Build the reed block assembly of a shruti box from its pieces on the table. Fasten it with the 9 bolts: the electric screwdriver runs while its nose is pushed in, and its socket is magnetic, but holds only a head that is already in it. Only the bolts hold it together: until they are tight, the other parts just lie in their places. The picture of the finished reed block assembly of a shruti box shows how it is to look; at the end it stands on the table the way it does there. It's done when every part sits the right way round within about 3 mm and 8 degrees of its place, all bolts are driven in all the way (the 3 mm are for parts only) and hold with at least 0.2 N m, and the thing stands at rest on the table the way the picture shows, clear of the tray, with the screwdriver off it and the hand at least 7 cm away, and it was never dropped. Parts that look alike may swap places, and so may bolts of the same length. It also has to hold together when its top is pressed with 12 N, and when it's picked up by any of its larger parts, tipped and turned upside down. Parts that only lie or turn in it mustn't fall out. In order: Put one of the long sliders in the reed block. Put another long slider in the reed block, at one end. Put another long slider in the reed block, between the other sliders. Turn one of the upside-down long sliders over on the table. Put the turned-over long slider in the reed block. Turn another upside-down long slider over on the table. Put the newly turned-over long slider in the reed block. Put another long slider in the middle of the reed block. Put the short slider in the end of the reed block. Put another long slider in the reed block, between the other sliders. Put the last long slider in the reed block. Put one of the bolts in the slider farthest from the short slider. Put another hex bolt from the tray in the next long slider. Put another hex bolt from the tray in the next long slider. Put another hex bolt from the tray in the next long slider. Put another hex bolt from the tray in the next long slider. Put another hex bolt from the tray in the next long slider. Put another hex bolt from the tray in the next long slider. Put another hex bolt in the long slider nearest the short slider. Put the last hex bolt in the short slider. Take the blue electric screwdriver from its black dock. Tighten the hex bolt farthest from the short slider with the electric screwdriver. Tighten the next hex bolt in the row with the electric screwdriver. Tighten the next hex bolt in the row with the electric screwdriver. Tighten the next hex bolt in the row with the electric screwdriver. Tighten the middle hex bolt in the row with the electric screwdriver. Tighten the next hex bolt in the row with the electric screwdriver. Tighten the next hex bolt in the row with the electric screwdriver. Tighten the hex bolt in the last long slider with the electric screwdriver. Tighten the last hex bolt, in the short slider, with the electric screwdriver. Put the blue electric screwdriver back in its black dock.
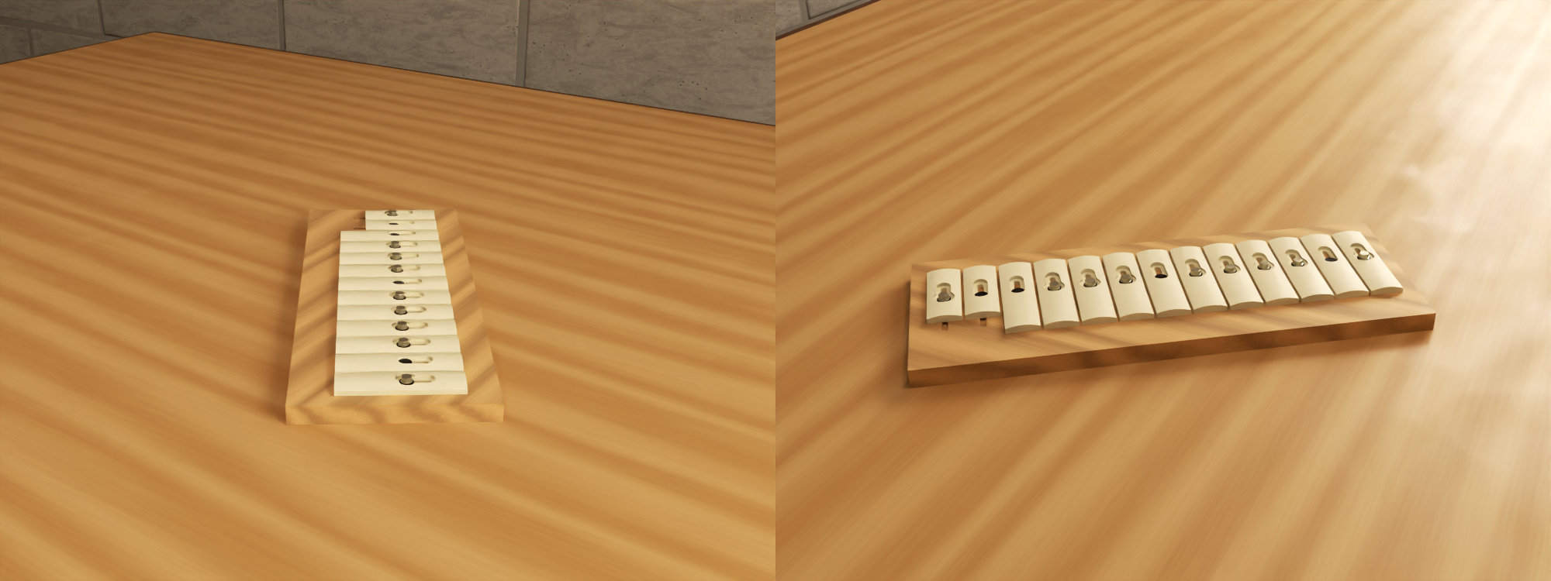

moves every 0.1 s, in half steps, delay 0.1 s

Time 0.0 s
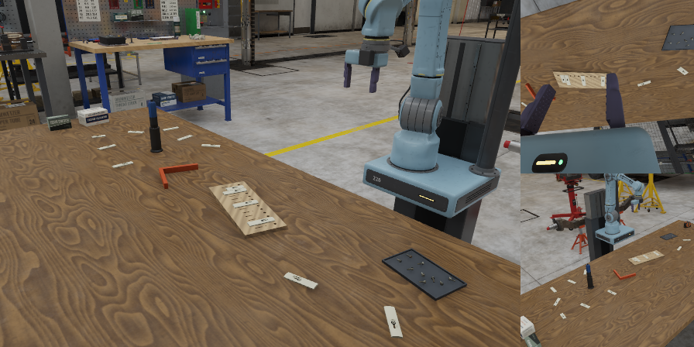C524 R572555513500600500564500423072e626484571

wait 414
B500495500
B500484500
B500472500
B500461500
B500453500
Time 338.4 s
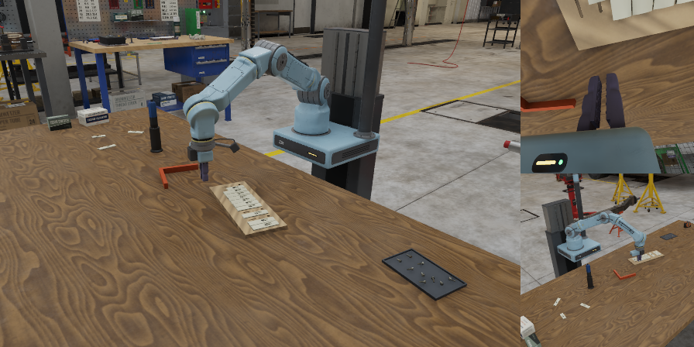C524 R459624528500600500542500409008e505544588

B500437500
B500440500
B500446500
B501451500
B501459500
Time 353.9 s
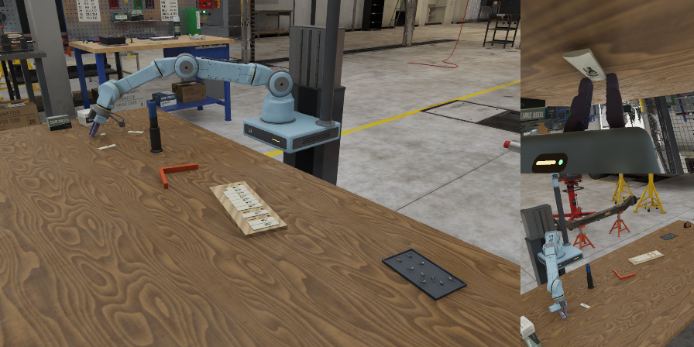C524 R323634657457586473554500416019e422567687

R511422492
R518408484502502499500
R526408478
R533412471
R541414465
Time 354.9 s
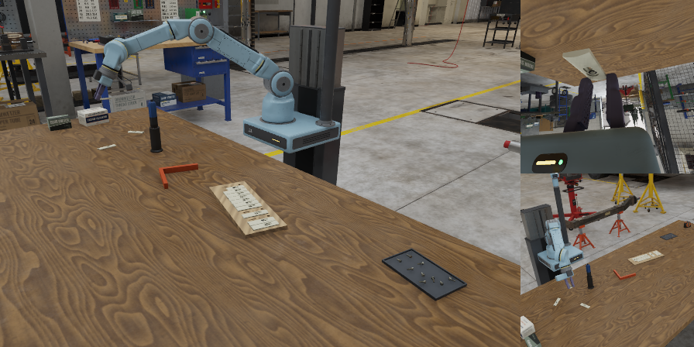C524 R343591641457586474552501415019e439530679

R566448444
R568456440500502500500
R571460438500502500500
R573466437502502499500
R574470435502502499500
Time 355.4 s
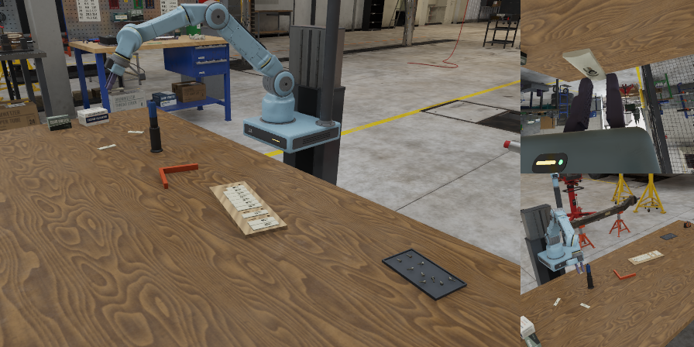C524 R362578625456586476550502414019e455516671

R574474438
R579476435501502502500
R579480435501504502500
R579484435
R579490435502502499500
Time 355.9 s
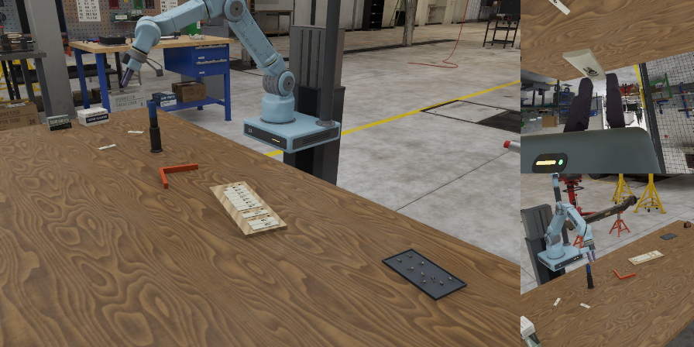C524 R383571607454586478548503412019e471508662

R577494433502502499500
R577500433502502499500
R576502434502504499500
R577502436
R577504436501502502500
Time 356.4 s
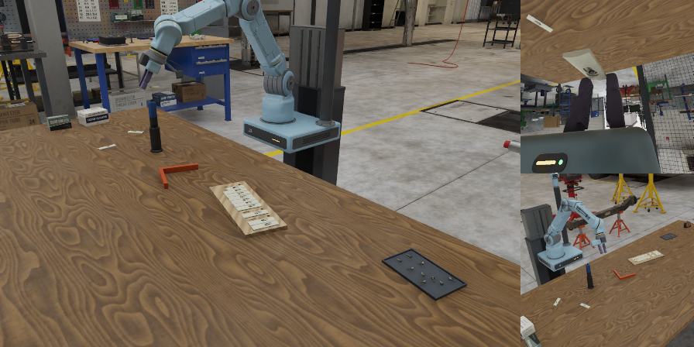C524 R404571590455587480546504411019e485506653

R577508436
R580512434502502499500
R579516435502504499500
R576520434
R574526435501502502500
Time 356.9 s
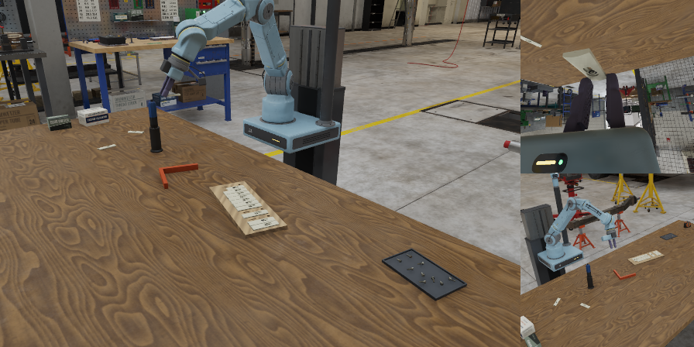C524 R426574572454587482543504410019e497509644

R574528438
R574532438500502500500
R571540441
R569544442500502500500
R569548442
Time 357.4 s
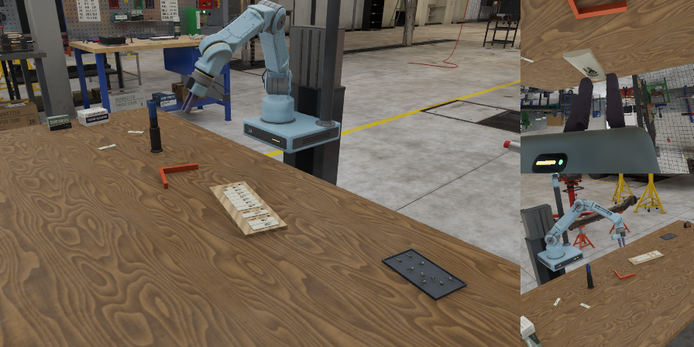C524 R446583555453587484542505409019e508516633

R567556443500502500500
R562564447500502500500
R556568451500502500500
R553574454
R546580458502502499500
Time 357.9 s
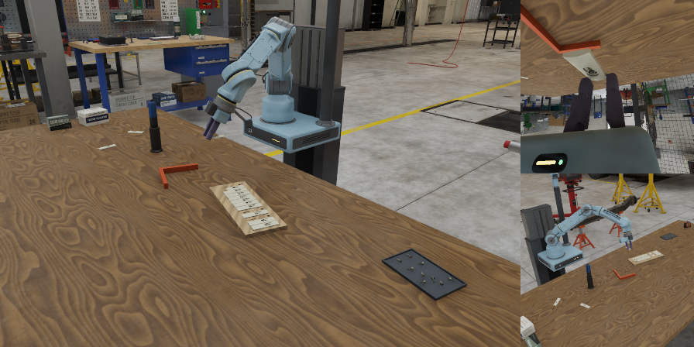C524 R463600541453587485540506408019e517530622

R540586466
R531588472
R523584481
R516580488
R508566494
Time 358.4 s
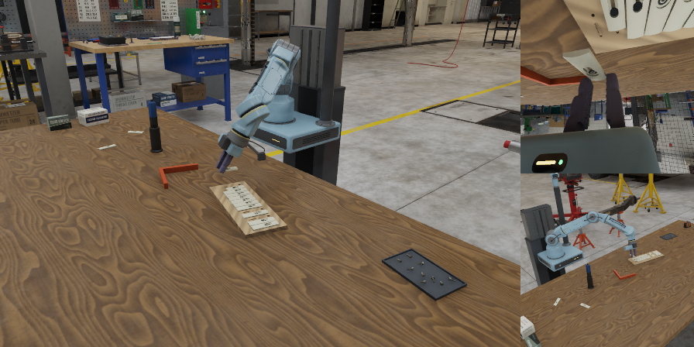C524 R472623533453587486539506408019e521547612

R503544498
R502526499
R501512502
hold
hold
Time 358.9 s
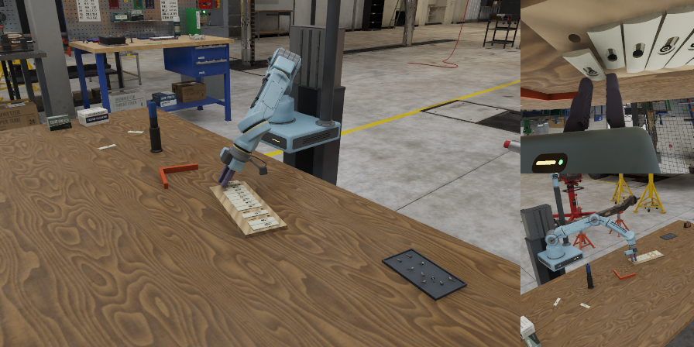C524 R473632533453587486539506408019e521554610

R500500500501500502500
hold
hold
hold
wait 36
R500502500496500498500
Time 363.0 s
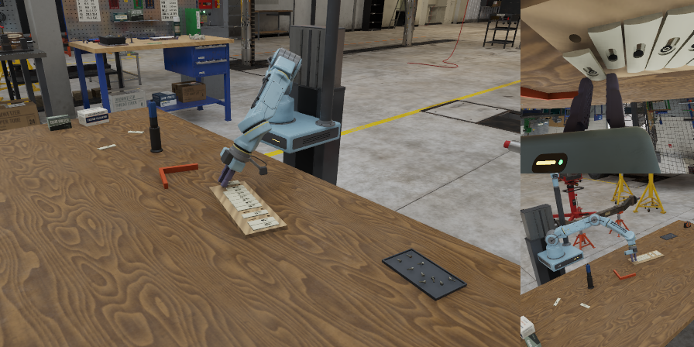C524 R473632533452587486539507408019e522554610

R500506500
R500506500496500498500
R500506500496500498500
R500500500496502498500
R500500500
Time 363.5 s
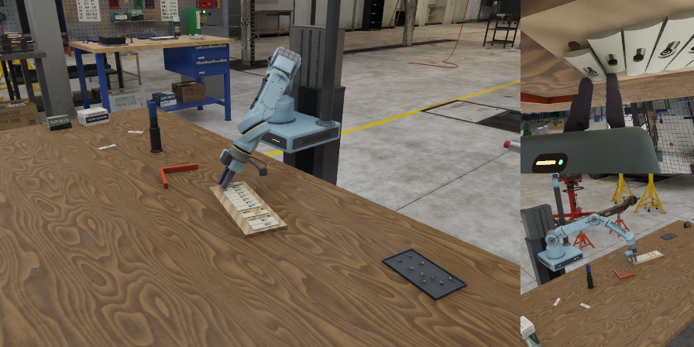C524 R473633533454587483539503408019e521553610

hold
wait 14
R500502500
R500504500
hold
R500500500500500500515
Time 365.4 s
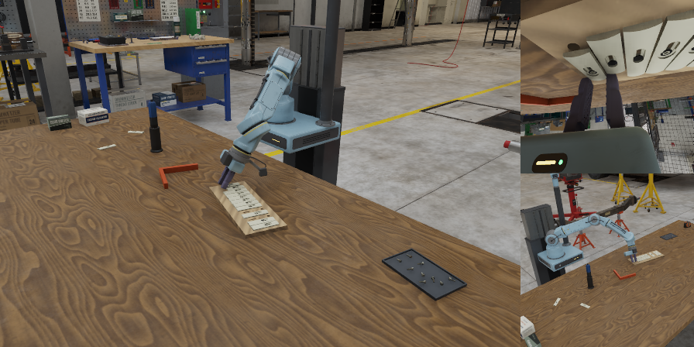C524 R473634533454587483538502408019e521553610

R500500500500500500505
hold
hold
hold
hold
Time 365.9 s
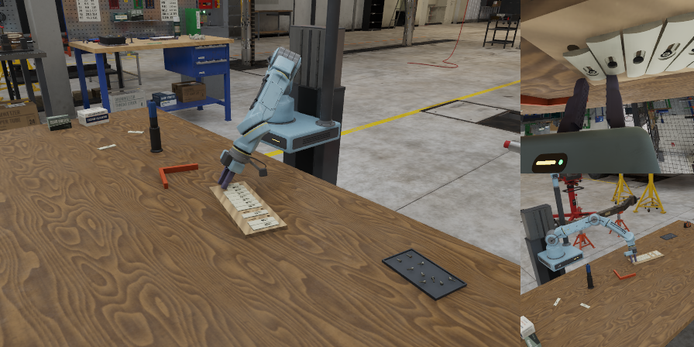C524 R473634532454587483538502408024e521553610

hold
hold
hold
hold
hold
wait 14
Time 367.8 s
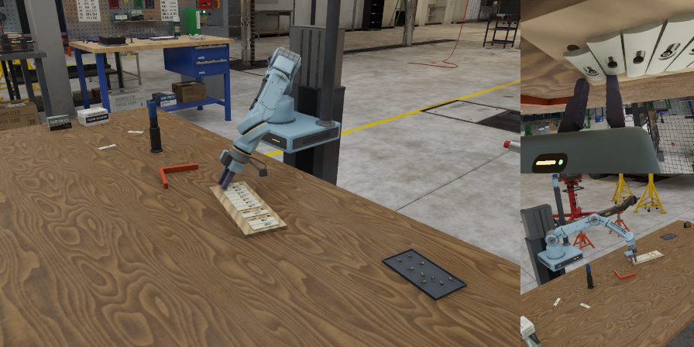C524 R473634532454587483538502408024e521553610

hold
hold
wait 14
R497500500
R492498496
R490498493
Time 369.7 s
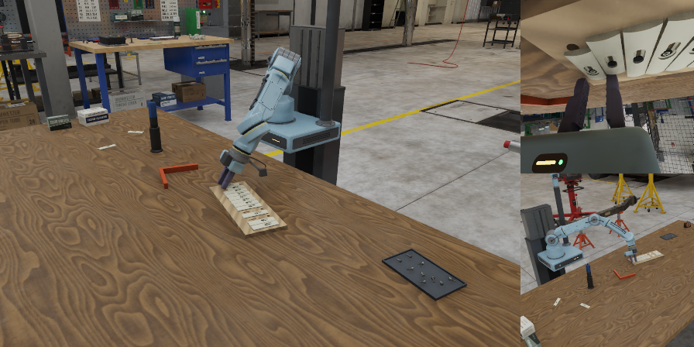C524 R473634532454587483538502408024e521553610

R491500494501500494500
R496500498504500489500
R497500500507498482500
R502500499509498476500
R500500500510498470500
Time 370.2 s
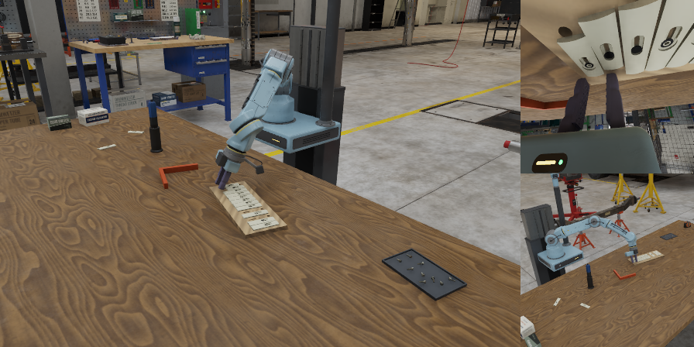C524 R471633531463592486539502408024e515555610

R502502499512498469500
R500504500512498469500
R499504498510498470500
R500504500510498473500
R500504500507498480500
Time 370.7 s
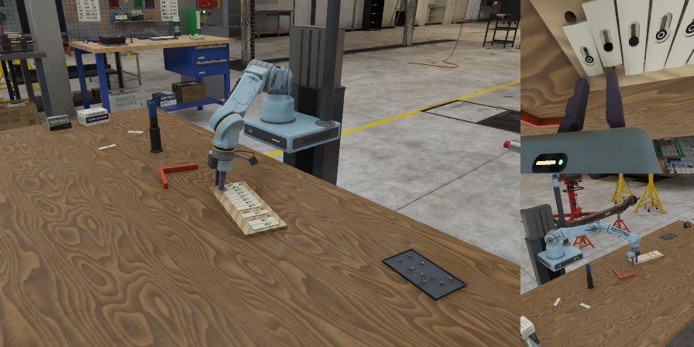C524 R471634531490599496541500409024e501563609

R500504500505498486500
R498502501503498490500
hold
hold
hold
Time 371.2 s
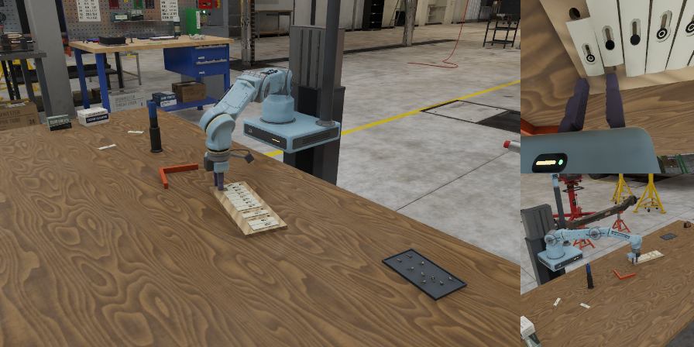C524 R471634531500600500542500409024e495572609

hold
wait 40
R500500503500500500485
R497500510
R498498511
R503498508
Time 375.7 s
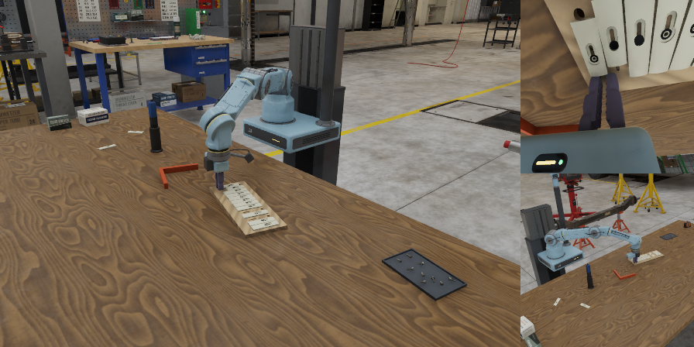C524 R471635533500600499542499409008e495569609

R508500504
R507500502
R507500502
R508500504
hold
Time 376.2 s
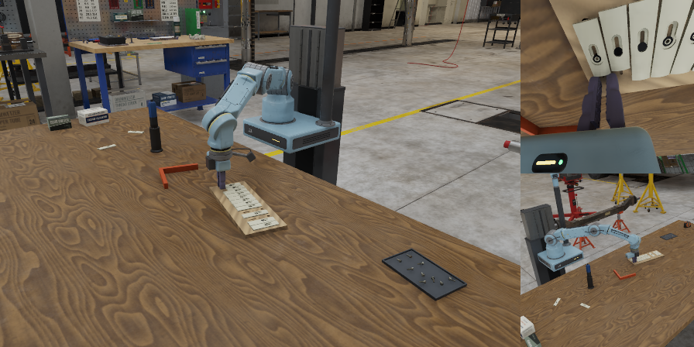C524 R473634534500600499542500409008e497565610

hold
hold
R496500498
hold
R497502500
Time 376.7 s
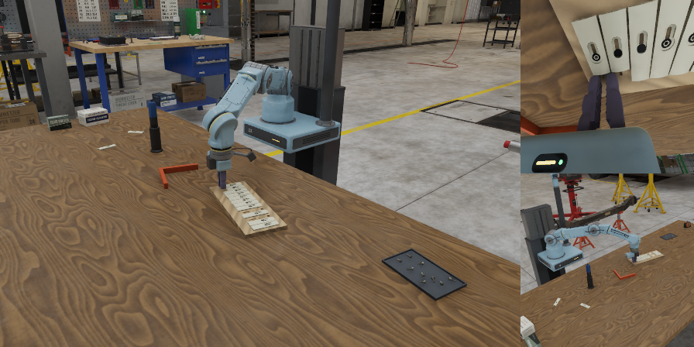C524 R473634534500600499542500409008e497564610

hold
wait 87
R500496500
R500482500
R498462501
R497440502
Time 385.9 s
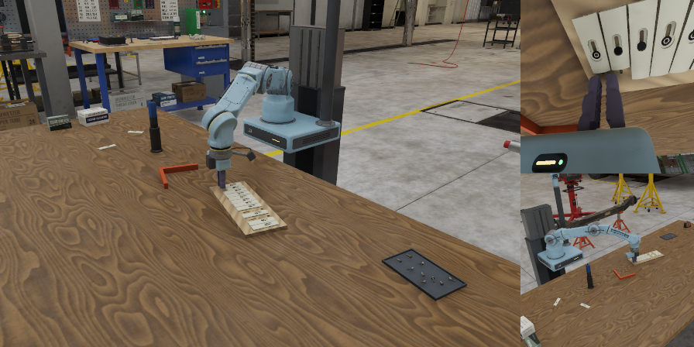C524 R473633534500600500542500409008e497564610

R492422503
R485408506501500502500
R478402514500498503500
R468404521498496504500
R461406528498496504520
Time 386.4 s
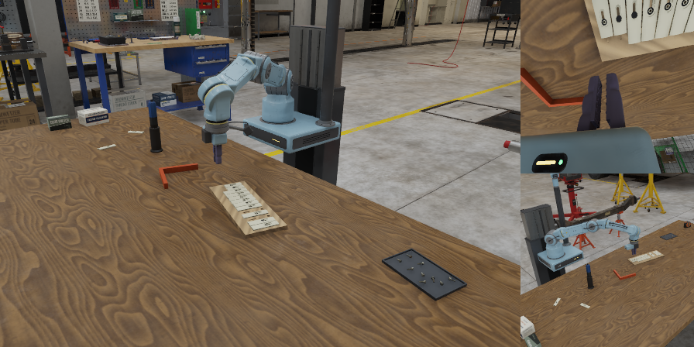C524 R470612535499600499543500410008e496554613

R455414530498496504500
R450420534498494504500
R444428539498492507500
R438432543498492507500
R436440545498494507500
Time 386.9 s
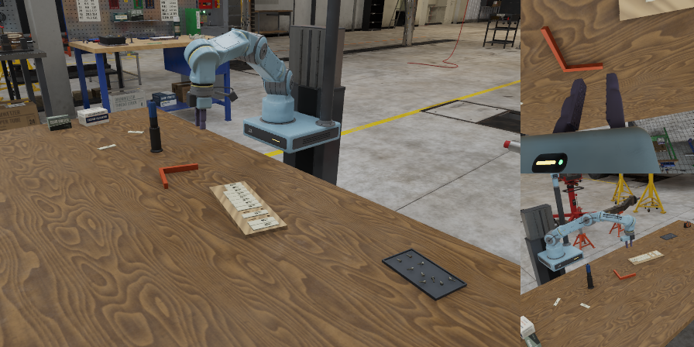C524 R456588544494600496548500412028e492539621

R428448548496494508500
R426452552496492508500
R425456553496490508500
R423464554496490508500
R418470558494492509500
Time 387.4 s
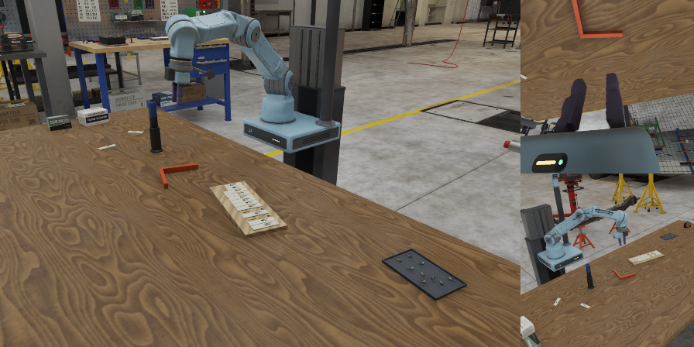C524 R437574557488599492554500416028e485527631

R418478558494492509500
R415484557493490508500
R417488556493490508500
R415492557494492509500
R418500558494492509500
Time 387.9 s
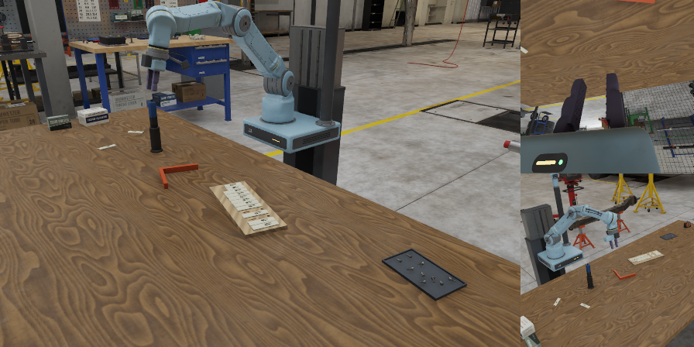C524 R414568573481597485562500421028e476519643

R415504557493490508500
R414508558493490508500
R415514557493492508500
R418520558493492508500
R418526558493490508500
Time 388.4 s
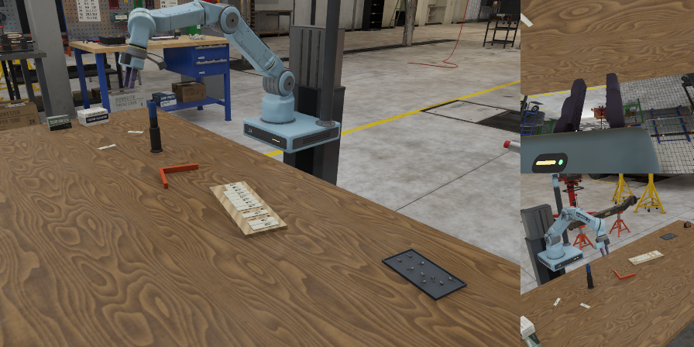C524 R391570588476594477568500427028e465519653

R423534554493492508500
R424542551493492508500
R425546550492492506500
R428552551494492505500
R433560547494492505500
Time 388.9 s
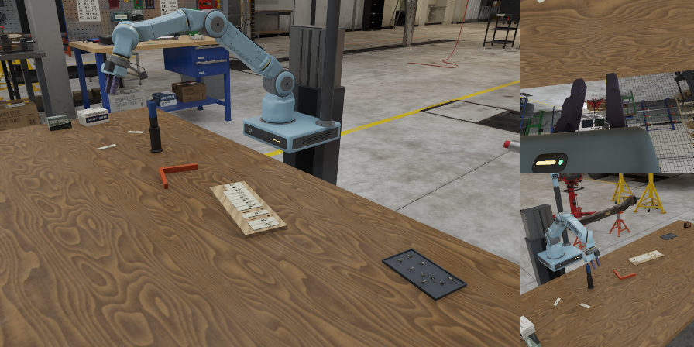C524 R370579603472591469574500433028e452524662

R439566542495494506500
R444574539495494506500
R449582535494494505500
R455586530495496504500
R465588526497496502500
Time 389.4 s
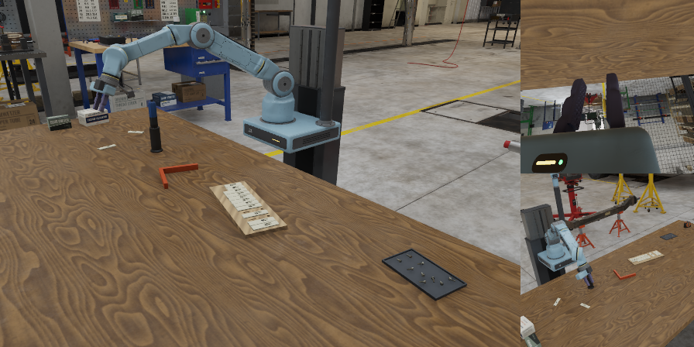C524 R353599614471588462579500438028e439536670

R473592520497498502500
R479592515
R487580509498498501500
R494564505
R497546502
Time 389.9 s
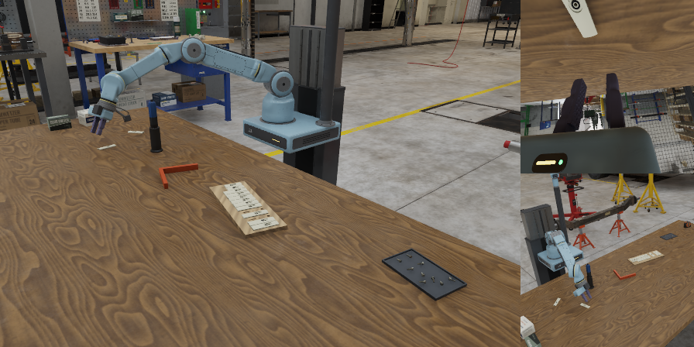C524 R346622619470586460580500440028e430551674

R500528500
R500512500
hold
R500500500
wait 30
R500506500
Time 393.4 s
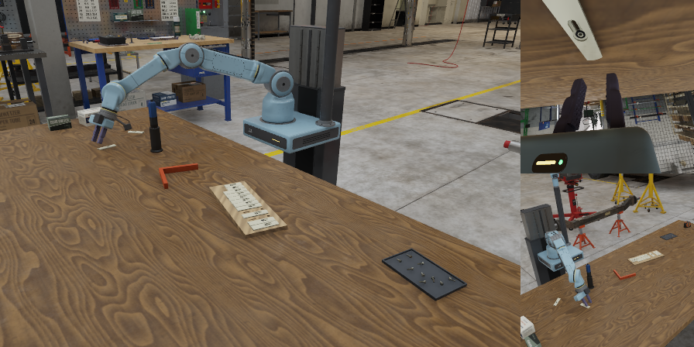C524 R345629620470586459580500440028e429555674

R500512503
R500518503
R501520502
R501520502
R500516503
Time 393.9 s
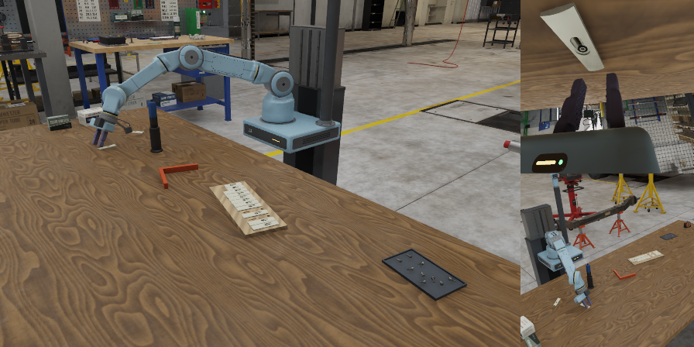C524 R346633620470586459580500440028e428557674

R501512502
R500510500
R500506500
R500502500500500500487
hold
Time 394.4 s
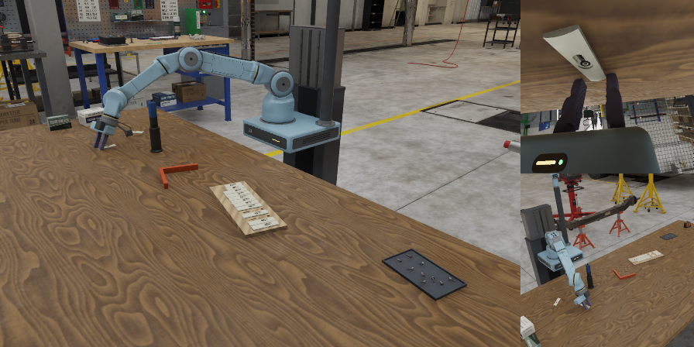C524 R346636620470586459580500440028e427558674

hold
hold
hold
R500500500500500500493
R500500500500500500504
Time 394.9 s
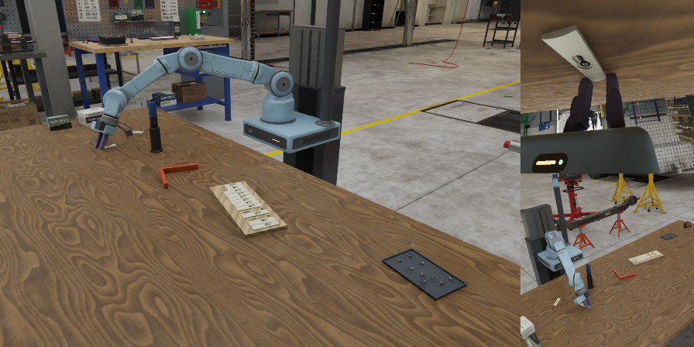C524 R346636620470586459580500440019e427558674

hold
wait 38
R500496500
R500484500
R500468500
R500450500
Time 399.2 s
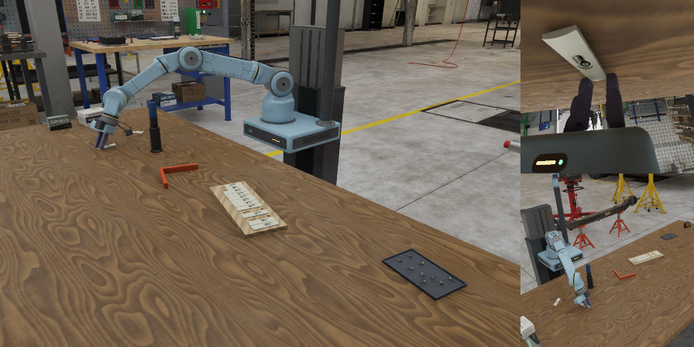C524 R346635620470586459580500440019e428557674

R500434500
R498420501
R498410501
R500408500
R500406500
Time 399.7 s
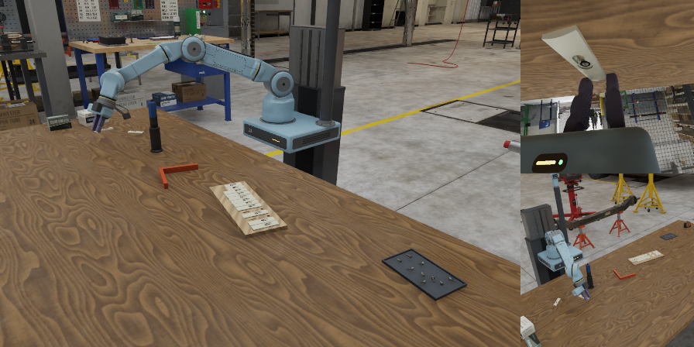C524 R345616621470586459580500440019e431547675

R500408500
R502410499
R500414497
R500420500
R500434500
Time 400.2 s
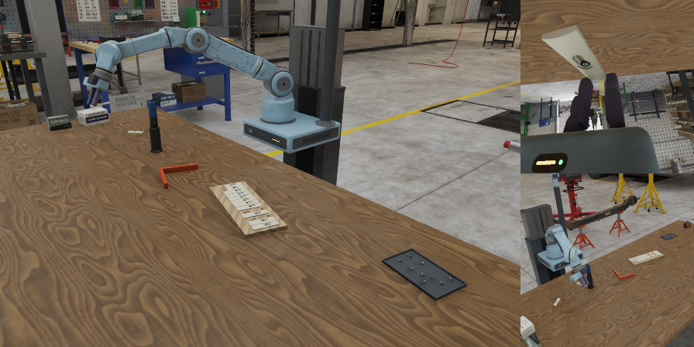C524 R346591620470586459580500440019e435540675

R500444500
R500462500
R498478501
hold
R500498500
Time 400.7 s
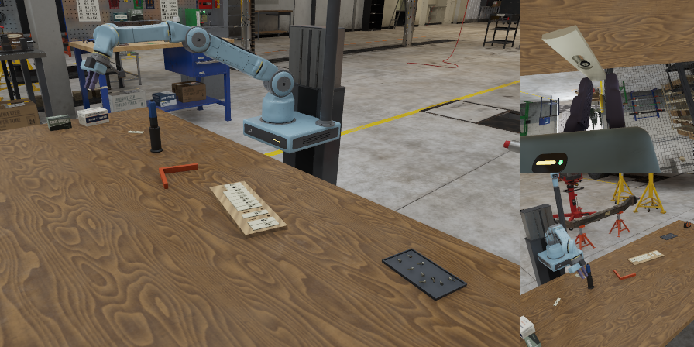C524 R346577621470586459580500440019e436539674

hold
hold
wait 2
B500505500
B500513500
B500524500
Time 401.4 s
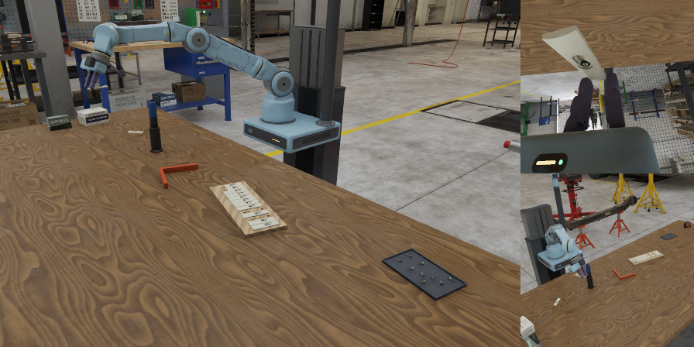C524 R346577620470586459580500440019e436539673

B499534500
B499542500
B500550500
B500556500
B500560500
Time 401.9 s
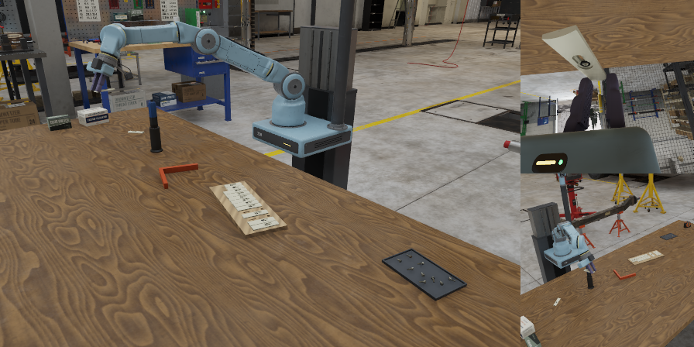C524 R358577605470586459580500440019e449539658

B500564500
B499564500
B499564500
B500563500
B500559500
